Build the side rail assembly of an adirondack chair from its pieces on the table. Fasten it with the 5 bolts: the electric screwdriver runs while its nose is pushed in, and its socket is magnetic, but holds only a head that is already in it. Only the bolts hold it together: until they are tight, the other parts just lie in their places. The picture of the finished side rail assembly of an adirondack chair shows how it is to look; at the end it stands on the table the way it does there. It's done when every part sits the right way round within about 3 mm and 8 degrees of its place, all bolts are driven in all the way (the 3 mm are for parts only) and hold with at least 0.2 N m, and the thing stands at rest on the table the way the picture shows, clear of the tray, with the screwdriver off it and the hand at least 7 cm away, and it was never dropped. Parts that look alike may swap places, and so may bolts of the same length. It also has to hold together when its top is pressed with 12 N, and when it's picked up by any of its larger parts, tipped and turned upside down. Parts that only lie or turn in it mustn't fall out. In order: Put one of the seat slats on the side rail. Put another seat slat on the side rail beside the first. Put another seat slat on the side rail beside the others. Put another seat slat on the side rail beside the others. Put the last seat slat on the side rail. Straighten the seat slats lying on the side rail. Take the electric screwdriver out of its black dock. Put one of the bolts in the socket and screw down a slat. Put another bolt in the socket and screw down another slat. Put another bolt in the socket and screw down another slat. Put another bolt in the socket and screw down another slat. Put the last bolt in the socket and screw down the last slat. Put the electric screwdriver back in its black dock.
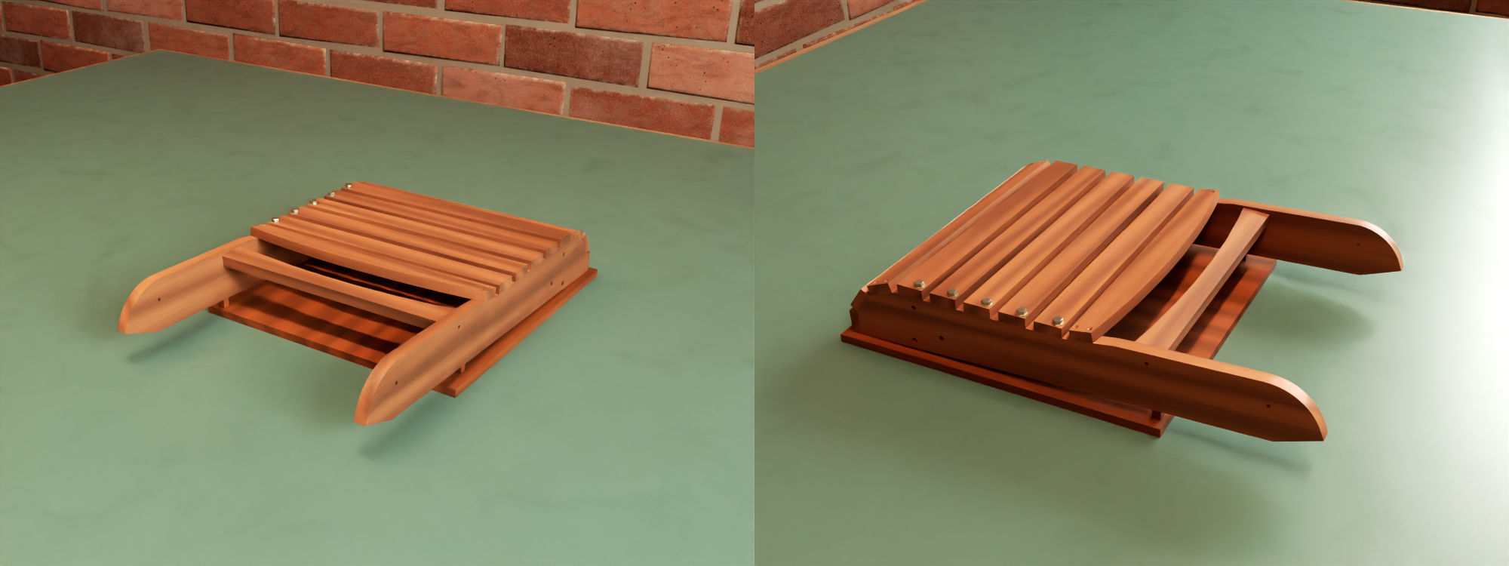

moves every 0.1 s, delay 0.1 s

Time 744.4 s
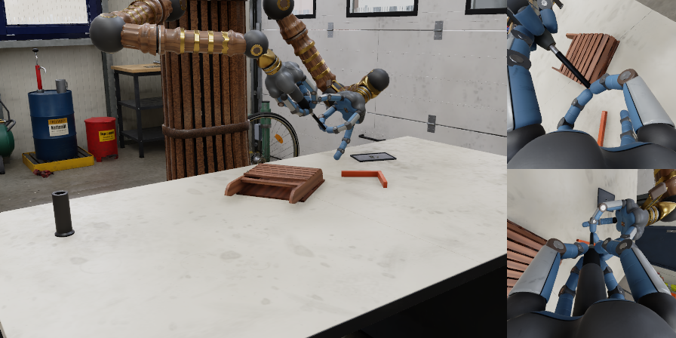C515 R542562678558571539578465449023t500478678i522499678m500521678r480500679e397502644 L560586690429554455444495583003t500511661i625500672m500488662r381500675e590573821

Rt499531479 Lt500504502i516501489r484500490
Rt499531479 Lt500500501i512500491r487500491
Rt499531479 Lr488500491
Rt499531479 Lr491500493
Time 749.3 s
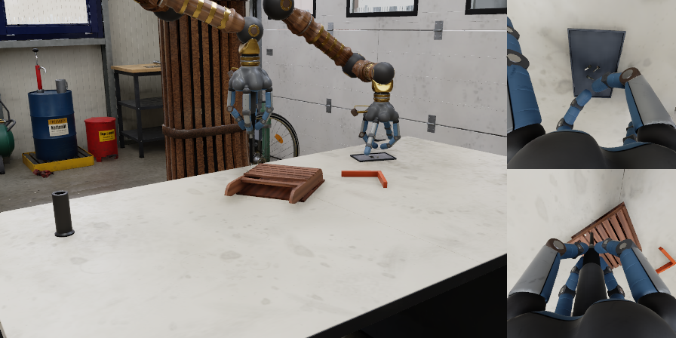C515 R497573660499600500598501478023t500478678i522499678m501521678r480500679e403461641 L620614741500600500415500553008t500514663i644500659m500486663r354500658e615544846

Rt499531479
Rt499531479
Rt499531479
Rt499531479
Rt499531479
Rt499531479
Rt499531479
Rt499531479
Rt499531479
Rt499531479
Rt499531479
Rt499531479
Rt499531479
Rt499531479
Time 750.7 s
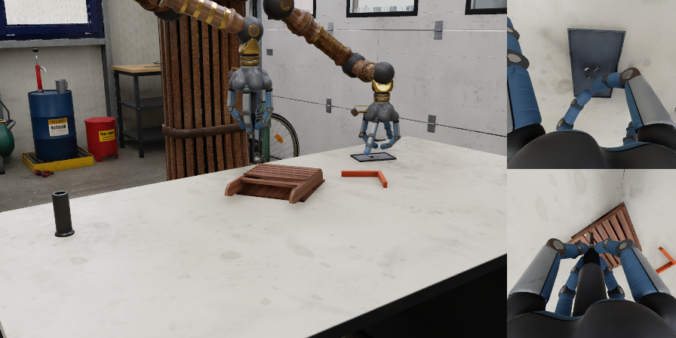C515 R497573660499600500598501478023t500478678i522499678m501521678r480500679e403461641 L620614741500600500415500553008t500514663i644500659m500486663r354500658e615544846

Rt499531479
Rt499531479
Rt499531479
Rt499531479
Rt499531479
Rt499531479
Rt499531479
Rt499531479
Rt499531479
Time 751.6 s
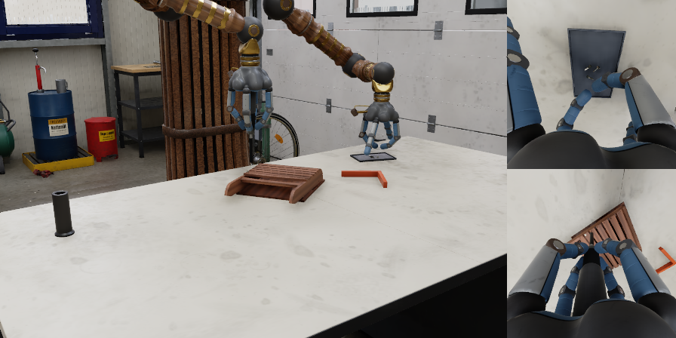C515 R497573660499600500598501478023t500478678i522499678m501521678r480500679e403461641 L620614741500600500415500553008t500514663i644500659m500486663r354500658e615544846

Rt499531479
Rt499531479
Rt499531479
Rt499531479
Rt499531479
Rt499531479
Rt499531479
Rt499531479
Rt499531479
Rt499531479
Rt499531479
Rt499531479
Rt499531479
Rt499531479
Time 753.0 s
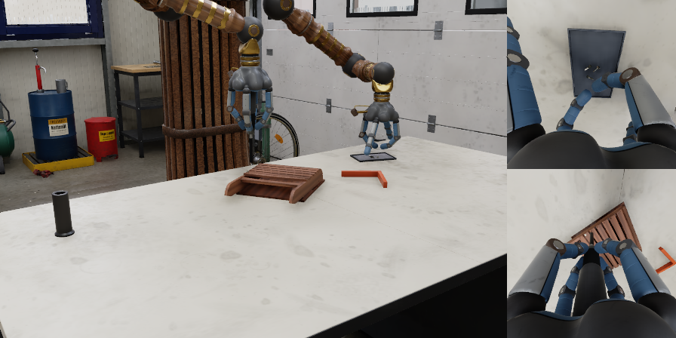C515 R497573660499600500598501478023t500478678i522499678m501521678r480500679e403461641 L620614741500600500415500553008t500514663i644500659m500486663r354500658e615544846

Rt499531479
Rt499531479
Rt499531479
Rt499531479
Rt499531479m499458468
Rt499531479i457501468
Rt499531479
Rt499531479
Rt499531479i457501467
Rt499531479
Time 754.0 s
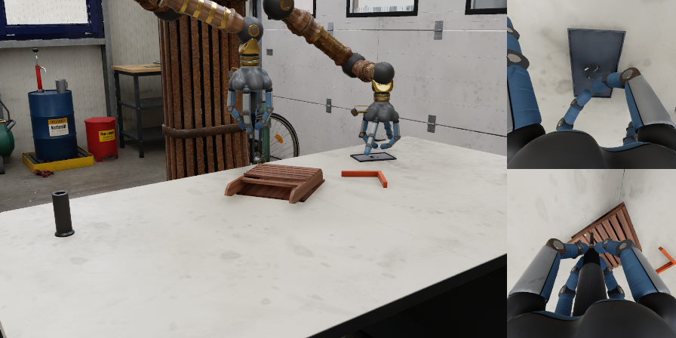C515 R497573660499600500598501478023t500478678i522499678m500521678r480500679e403461641 L620614741500600500415500553008t500514663i644500659m500486663r354500658e615544846

Rt499531479
Rt499531479
Rt499531479
Rt499531479
Rt499531479
Rt499531479
Rt499531479
Rt499531479
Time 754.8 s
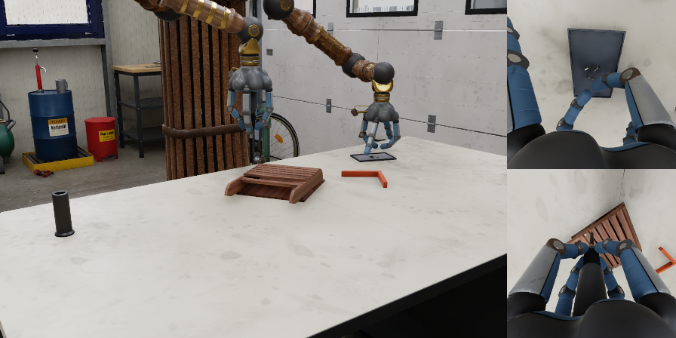C515 R497573660499600500598501478023t500478678i522499678m500521678r480500679e403461641 L620614741500600500415500553008t500514663i644500659m500486663r354500658e615544846

R499499501t499531479 L499500501
R498501500t499531479 L498505501500499500500
R498503499t499531479 L498512500500498500500e499503497
R498503500t499531479 L498517500500498500500
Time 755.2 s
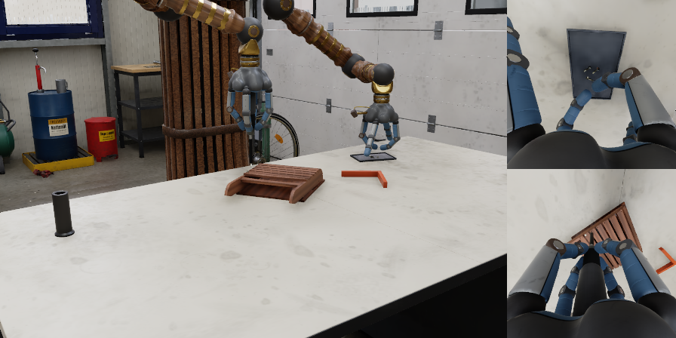C515 R497574659499600500598501478023t500478678i522499678m500521678r480500679e403461641 L620616742499600500414500552008t500514663i644500659m500486663r354500658e614544846

R498502501t499531479 L499518500500498500500
R499502501t499531479 L499515500
R499501500t499531479 L499510501
Rt499531479 L499505501
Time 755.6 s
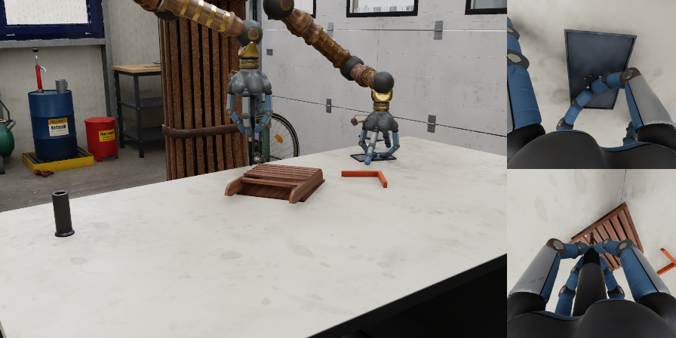C515 R497575659499600500598501478023t500478678i522499678m500521678r480500679e403462641 L620622741499600500413499550008t500514663i644500659m500487663r354500658e613547845

R500499500t499531479 Lt500498501m500502501
R501499501t499531479 Lt500496501m500503501
Rt499531479m500458468 Lm500503501
R500499502t499531479 Lt500497502m500503502
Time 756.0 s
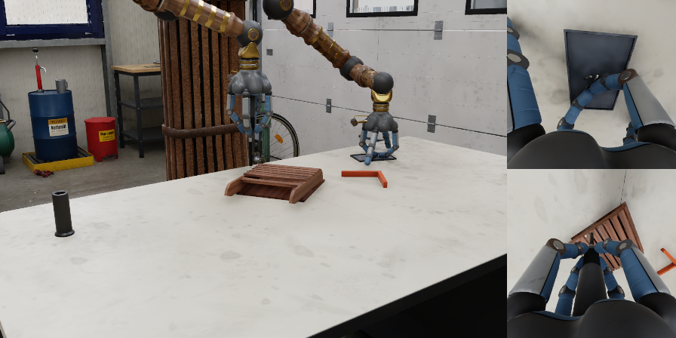C515 R497575659499600500598501478023t500478678i522499678m500521678r480500679e404463641 L620623741500600500413500550001t500510661i644500659m500490661r354500658e612547845

R499499502t499531479 Lt500497502
R498499501t499531479 Lt500502501m500499501
R498499500t499531479i457500467 Lt500499498i500501500m500503497r502500501
R499499499t499531479 Li499500501r503500502
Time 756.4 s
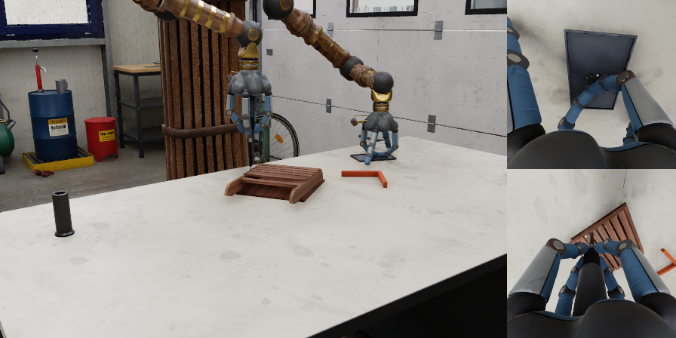C515 R496576659499600500598501478023t500478678i522499678m500521678r480500679e404463641 L620623741500600500413500550000t500508661i644500659m500492661r354500658e612547845

Rt499531479 Lt500498499i498500502m500504498r505500504
Rt499531479 Lt500497499i498500502r505500504
R500499502t499531479 L499502501i497500502m500505498
R500501502t499531479 L499497501t500496499m500506497r504500504
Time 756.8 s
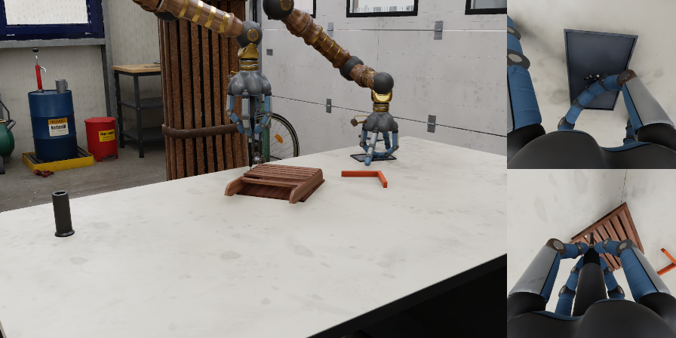C515 R496576659499600500598501479023t500478678i522499678m501521678r480500679e403463641 L620623741500600500413500550000t500508660i643500660m500492660r359500662e612547845

R500501501t499531479 L499493501t500496498i499500501m500507496r504500503
R500500500t499531479 L499489500t500495497m500507495r504500503
Rt499531479 L499486500t500495496i503500498m500509493r501500501
Rt499531479 L498486500t500497498m500506496r501500501
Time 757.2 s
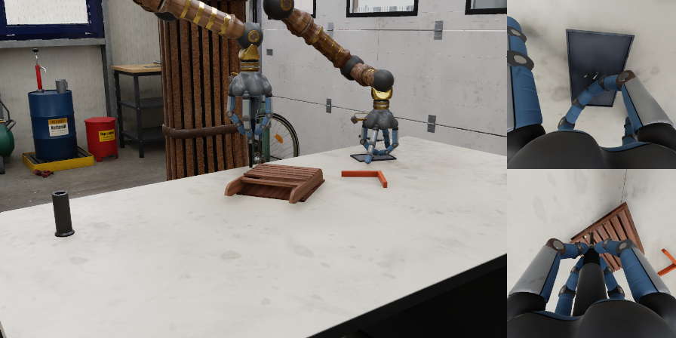C515 R497577659499600500598501478023t500478678i522499678m500521678r480500679e404464641 L620620741499600500413500550000t500507661i639500664m500492661r365500666e613546845

Rt499531479 L498488500t500498499i501500499m500504498r501500500
Rt499531479 L499493501r497500497
Rt499531479 Lr497500498
Rt499531479 Lm500504497
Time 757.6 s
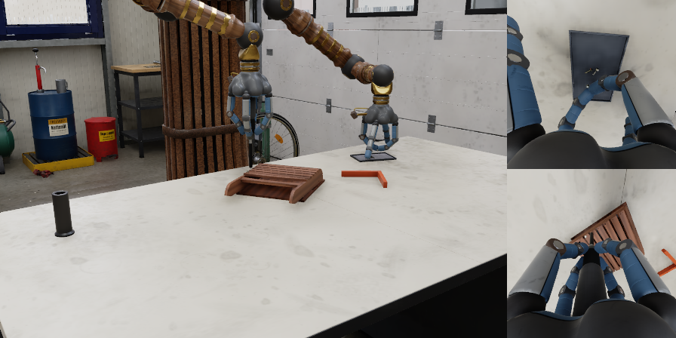C515 R497577659499600500598501478023t500478678i522499678m500521678r480500679e404464641 L619616741499600500413500550000t500507662i639500663m500493662r365500666e614545845

Rt499531479 Li499500500
Rt499531479 Lr498500498
Rt499531479 Li499500501r497500497
Rt499531479 Lr498500498
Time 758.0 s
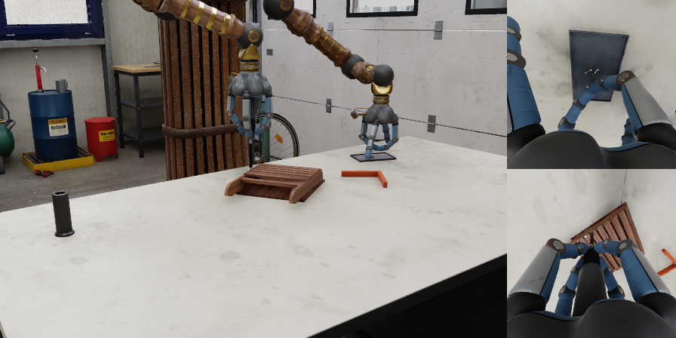C515 R497577659499600500598501478023t500478678i522499678m500521678r480500679e404464641 L619616741499600500413499550000t500507662i638500663m500493662r361500664e614545845

Rt499531479 Lr501500501
Rt499531479
Rt499531479 Li501500499
Rt499531479
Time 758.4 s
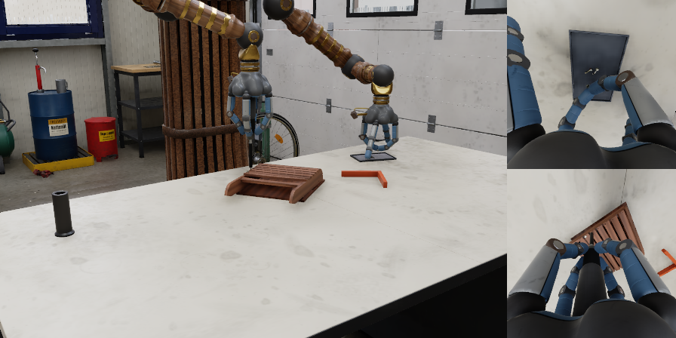C515 R497577659499600500598501478023t500478678i522499678m500521678r480500679e404464641 L619616741499600500413499550000t500507662i639500664m500493662r361500663e614545845

Rt499531479 Li501500499r499500499
Rt499531479 Li499500500
Rt499531479 Lr499500499
Rt499531479 Lr501500500
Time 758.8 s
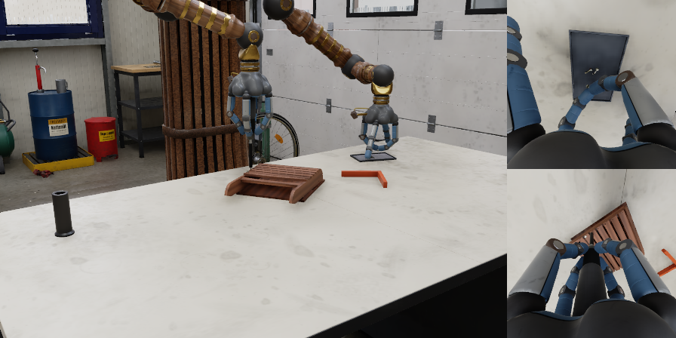C515 R497577659499600500598501478023t500478678i522499678m500521678r480500679e404464641 L619616741499600500413500550000t500507662i638500664m500493662r361500663e614545845

Rt499531479
Rt499531479i457501467
Rt499531479
Rt499531479
Rt499531479
Rt499531479
Rt499531479
Rt499531479
Rt499531479
Rt499531479
Rt499531479
Rt499531479
Rt499531479
Rt499531479
Rt499531479
Rt499531479
Rt499531479
Rt499531479
Rt499531479
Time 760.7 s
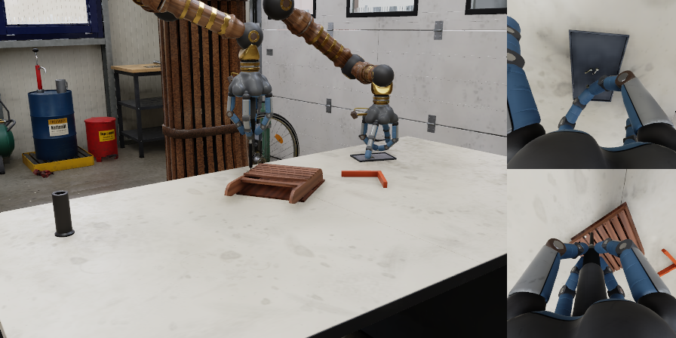C515 R497577659499600500598501478023t500478678i522499678m500521678r480500679e404464641 L619616741499600500413499550000t500507662i638500663m500493662r362500664e614545845

Rt499531479
Rt499531479
Rt499531479
Rt499531479
Rt499531479
Rt499531479
Rt499531479
Rt499531479
Rt499531479
Rt499531479
Rt499531479 Lt500498498m500504497
Rt499531479 Lt500497498i499500501m500505496r501500501
Rt499531479
Rt499531479 Lt500496497i498500502m500506495r502500502
Rt499531479 Li498500502m500506496r502500502
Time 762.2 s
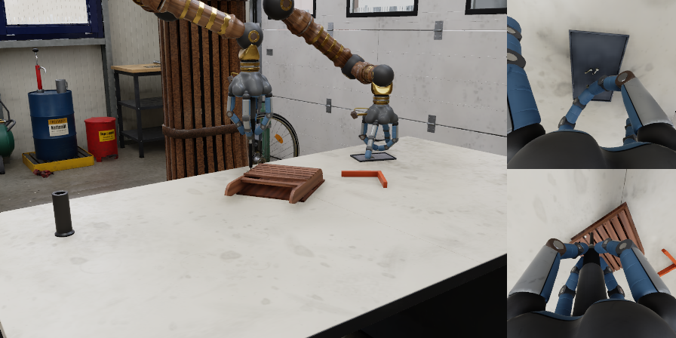C515 R497577659499600500598501478023t500478678i522499678m500521678r480500679e404464641 L619616741499600500413499550000t500507662i637500664m500493662r363500664e614545845

Rt499531479 Lt500498499i499500501m500503498r501500501
Rt499531479 Lr499500500
Rt499531479 Li501500499m500504497r499500499
Rt499531479 Lt500497498m500505496
Rt499531479 Lm500504497r498500498
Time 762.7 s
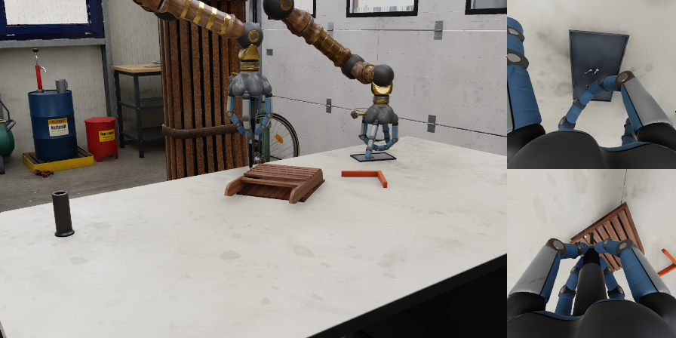C515 R497577659499600500598501478023t500478678i522499678m500521678r480500679e404464641 L619616741499600500413499550000t500506662i636500665m500493662r362500664e614545845

Rt499531479 Lt500498498r494500495
Rt499531479 Lr492500494
Rt499531479 Li501500499
Rt499531479
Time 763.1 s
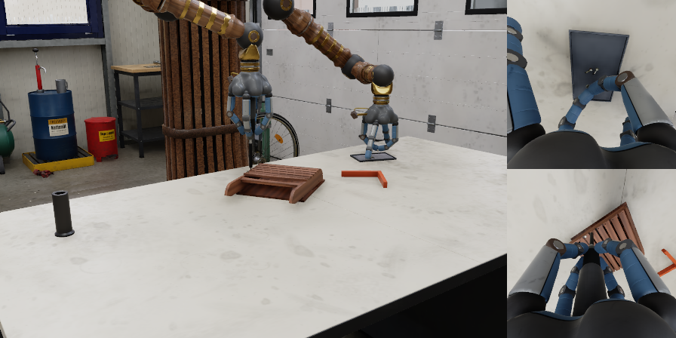C515 R497577659499600500598501478023t500478678i522499678m500521678r480500679e404464641 L619616741499600500413499550000t500507662i637500665m500493662r364500666e614545845

Rt499531479 Lt500497498i501500500m500505496
Rt499531479 Li499500501m500506496
Rt499531479 Lt500496497r501500500
Rt499531479 Lt500498498i499500500m500504497
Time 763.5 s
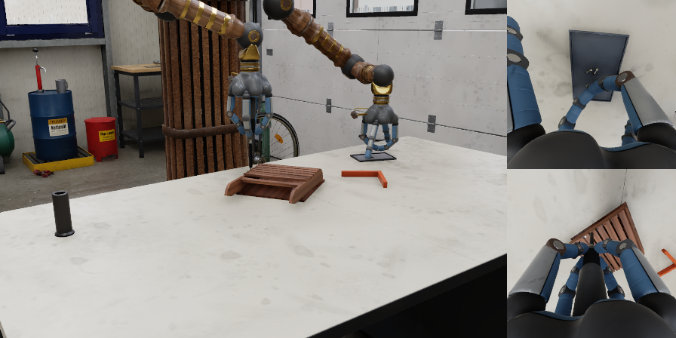C515 R497577659499600500598501478023t500478678i522499678m500521678r480500679e404464641 L619616741499600500413500550000t500507662i639500664m500493662r359500662e614545845

Rt499531479 Lr500500499
Rt499531479 Lr501500501
Rt499531479i457500467
Rt499531479 Lt500497498m500504497
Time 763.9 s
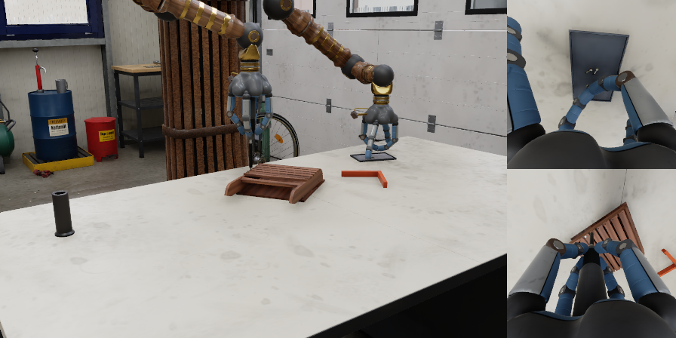C515 R497577659499600500598501478023t500478678i522499678m500521678r480500679e404464641 L619616741499600500413499550000t500507662i637500664m500494662r360500663e614545845

Rt499531479 Li500500501m500505496r502500502
Rt499531479 Lm500504497
Rt499531479 Li499500501r501500500
Rt499531479 Li502500498r498500498
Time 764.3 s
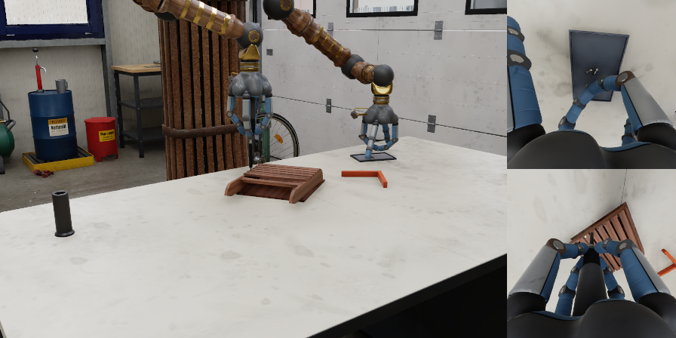C515 R497577659499600500598501478023t500478678i522499678m500521678r480500679e404464641 L619616741499600500413499550000t500507662i638500664m500494662r362500665e614545845

Rt499531479 Li504500497r498500498
Rt499531479 Li501500499r499500499
Rt499531479 Lr501500501
Rt499531479 Lm500506496r502500501
Rt499531479 Lt500496497i497500502m500506495r502500502
Rt499531479 Lm500507494r502500502
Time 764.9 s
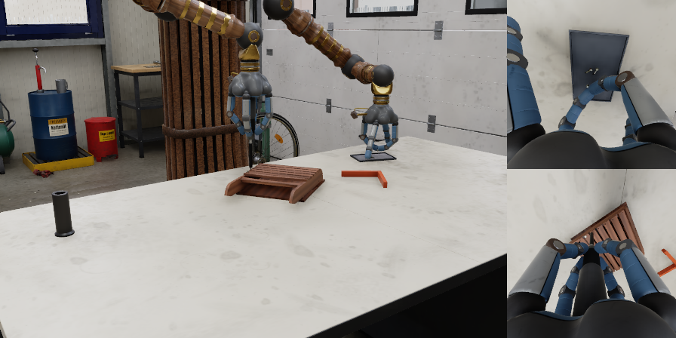C515 R497577659499600500598501478023t500478678i522499678m500521678r480500679e404464641 L619616741499600500413500550000t500507662i638500664m500494662r363500664e614545845

Rt499531479 Lt500497498m500504497r501500501
Rt499531479 Li501500500
Rt499531479 Li501500499r499500499
Rt499531479 Li501500499
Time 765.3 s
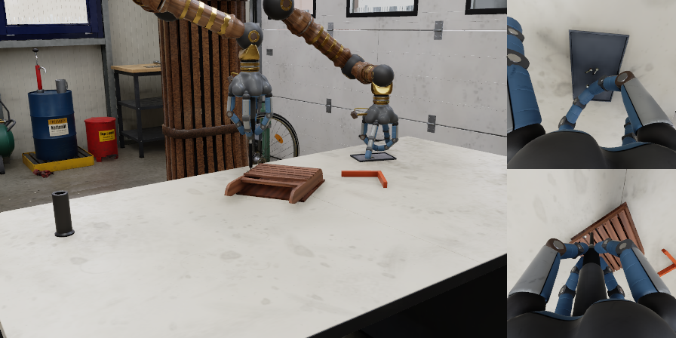C515 R497577659499600500598501478023t500478678i522499678m500521678r480500679e404464641 L619616741499600500413499550000t500507662i638500664m500494662r364500666e614545845

Rt499531479 Li503500497
Rt499531479 Lr499500499
Rt499531479
Rt499531479
Rt499531479
Rt499531479r544499465 L499497500
